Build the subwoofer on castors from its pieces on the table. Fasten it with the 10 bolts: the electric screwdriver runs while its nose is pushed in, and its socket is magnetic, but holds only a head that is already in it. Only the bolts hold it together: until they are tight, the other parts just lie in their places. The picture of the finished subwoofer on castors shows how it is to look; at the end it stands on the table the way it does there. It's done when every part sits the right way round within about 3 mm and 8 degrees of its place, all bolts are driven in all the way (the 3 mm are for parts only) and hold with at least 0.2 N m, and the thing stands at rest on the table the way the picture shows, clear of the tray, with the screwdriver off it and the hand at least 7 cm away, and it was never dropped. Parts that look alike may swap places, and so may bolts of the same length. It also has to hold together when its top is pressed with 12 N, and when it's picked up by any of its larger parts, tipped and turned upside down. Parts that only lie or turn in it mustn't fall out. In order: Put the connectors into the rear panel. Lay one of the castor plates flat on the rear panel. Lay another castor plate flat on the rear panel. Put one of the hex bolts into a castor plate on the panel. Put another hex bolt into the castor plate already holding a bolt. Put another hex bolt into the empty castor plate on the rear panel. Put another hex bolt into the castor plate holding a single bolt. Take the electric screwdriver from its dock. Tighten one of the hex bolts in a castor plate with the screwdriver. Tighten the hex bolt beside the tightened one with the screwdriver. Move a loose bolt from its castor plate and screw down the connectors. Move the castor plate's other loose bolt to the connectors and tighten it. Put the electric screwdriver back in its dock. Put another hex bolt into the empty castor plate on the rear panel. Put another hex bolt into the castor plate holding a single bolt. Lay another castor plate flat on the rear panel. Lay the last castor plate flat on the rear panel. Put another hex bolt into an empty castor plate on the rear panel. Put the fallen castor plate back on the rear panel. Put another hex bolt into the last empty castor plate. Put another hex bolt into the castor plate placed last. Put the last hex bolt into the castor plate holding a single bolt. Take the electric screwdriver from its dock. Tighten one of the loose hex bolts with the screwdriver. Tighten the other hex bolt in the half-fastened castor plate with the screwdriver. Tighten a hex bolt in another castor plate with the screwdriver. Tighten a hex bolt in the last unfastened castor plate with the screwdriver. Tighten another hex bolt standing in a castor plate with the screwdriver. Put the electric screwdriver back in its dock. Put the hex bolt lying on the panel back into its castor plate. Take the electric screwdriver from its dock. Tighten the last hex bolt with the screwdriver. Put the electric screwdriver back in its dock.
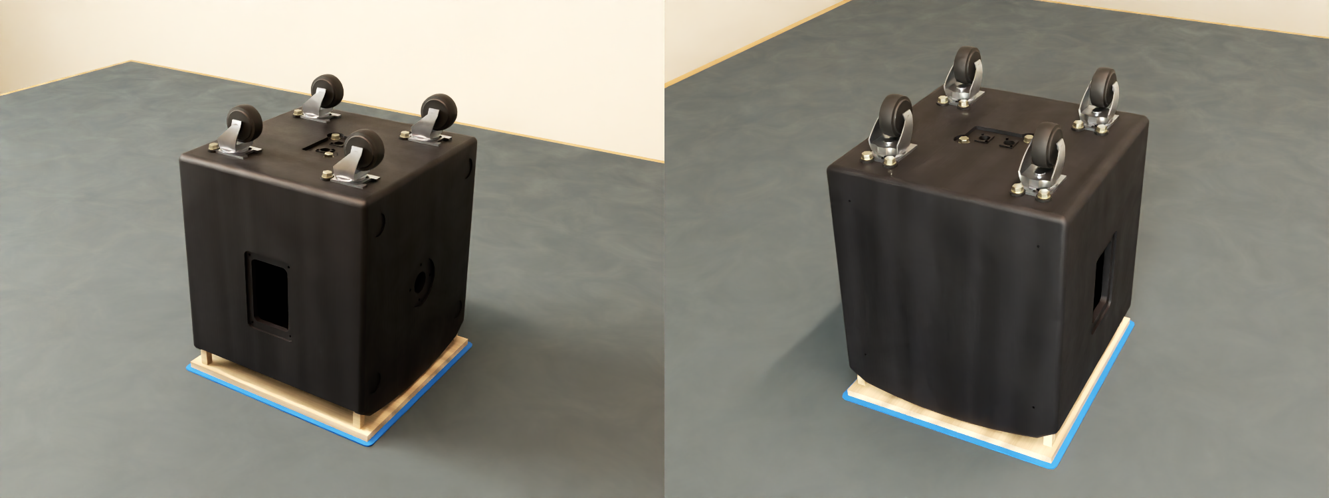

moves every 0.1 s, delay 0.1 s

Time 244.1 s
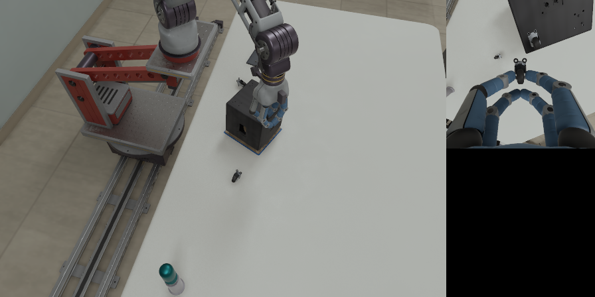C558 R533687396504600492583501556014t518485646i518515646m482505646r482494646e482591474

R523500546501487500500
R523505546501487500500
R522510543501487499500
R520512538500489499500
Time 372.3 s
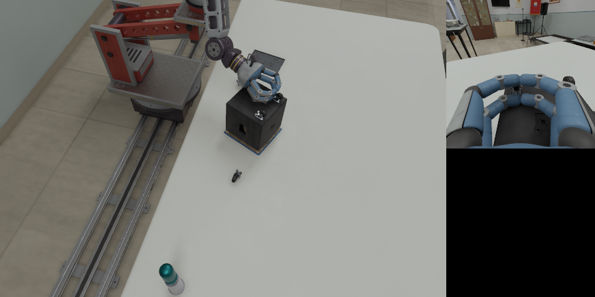C558 R542702430575527440438500422000t518493630i518506629m482507630r482494630e486610525

hold
hold
hold
hold
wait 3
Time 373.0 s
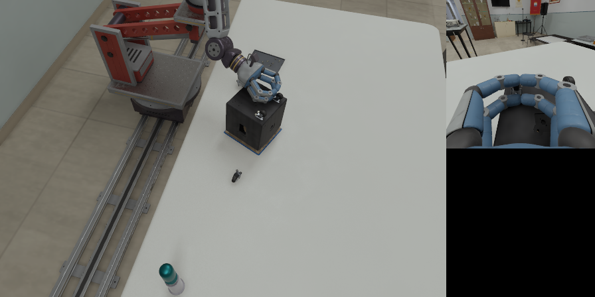C558 R542702430575527440438500422000t518493630i518506629m482507630r482494630e486610525

hold
hold
hold
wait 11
R500499501t500502499i500498499m500497498r500503498
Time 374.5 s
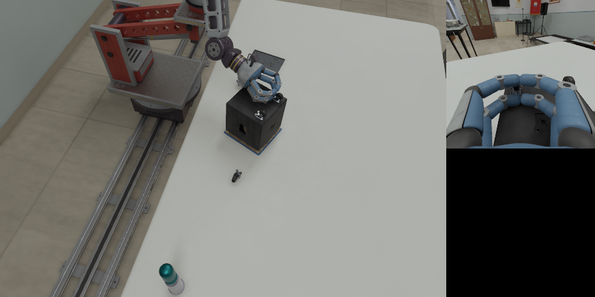C558 R542702430575527440438500422000t518493630i518506629m482507630r482494630e486610525

R500496501i500497499m500496498r500504498
R500492502
R500490506500499501500i500497499
R500488513500497503500t500502499
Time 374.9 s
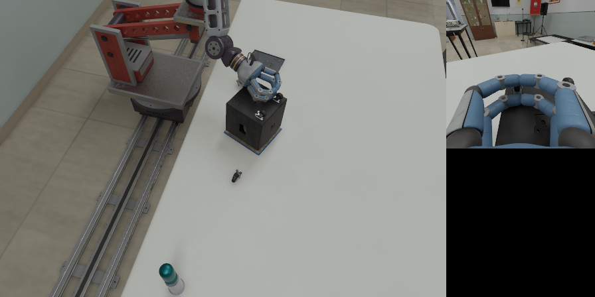C558 R542700431575527440438500422000t518494629i518505629m482506630r482494630e486609526

R501489524501495505500
R501490534502492508500
R502495543503490510500i500497499
R501499547503489511500r500504498
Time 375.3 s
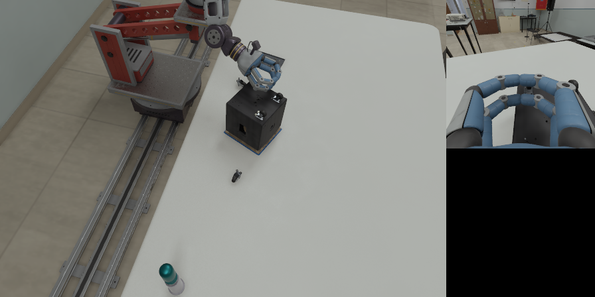C558 R542696440577533446443496418000t518494629i518505629m482506630r482494630e484602533

R502503548503489511500
R501506547503489511500
R499510549503489511500t500502499m500496498
R497513551503488511500
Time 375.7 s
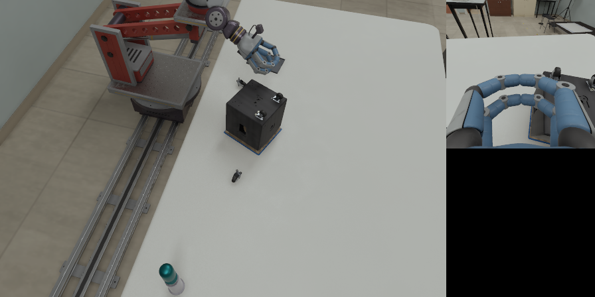C558 R543698460578547459457491410000t518494630i518505629m482506630r482495630e484594544

R497514553503488512500
R498515553503488512500
R499513553503488512500
R500513550503488512500
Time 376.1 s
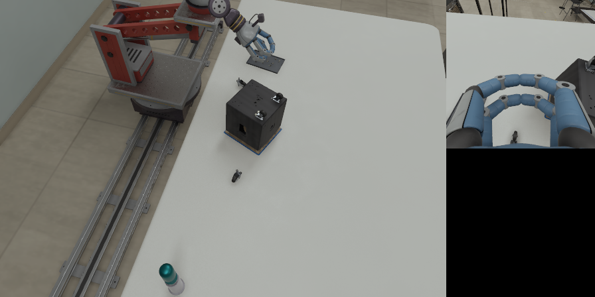C558 R541703482574561473474489404000t518494630i518505629m482506630r482495630e483588553

R500514548503489511500
R500519544503489511500
R501525541503489511500
R502531537503488512500
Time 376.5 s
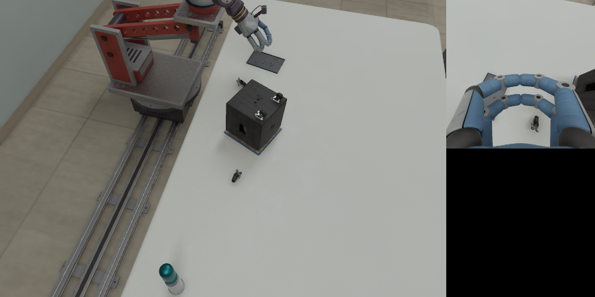C558 R540710503567573486491489401000t518494630i518505629m482506630r482495630e485585561

R501537535503488512500
R500541533503489511500
R500541532503490511500
R501539530503490511500
